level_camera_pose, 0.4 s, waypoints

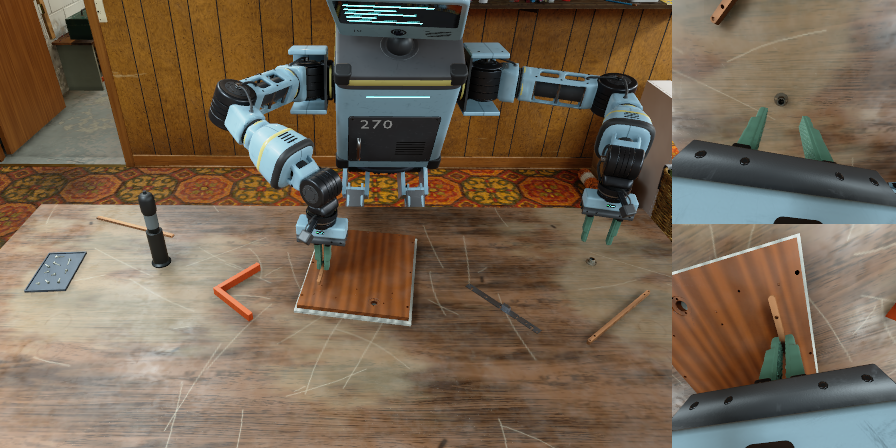R -33 772 966, 1 100 0, -99 1 17, 6. L 639 752 1040, 0 100 1, -96 0 27, 46. Base. Camera 1587, 0 56 83, 100 0 0
R492693492501600500401501517006 L660688510500600501404500527046 B500500500

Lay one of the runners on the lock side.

R493697491501600500401501517000
